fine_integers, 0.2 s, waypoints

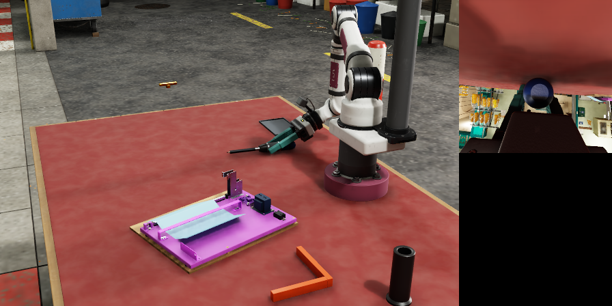R 111 -315 775, 88 -7 -47, 8 100 0, 30. Camera 795 1218 1456, -31 -87 -38, -94 34 -2
11142,-31544,77472,836,20553,-517,2973

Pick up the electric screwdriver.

11145,-31537,77524,833,20559,-510,0
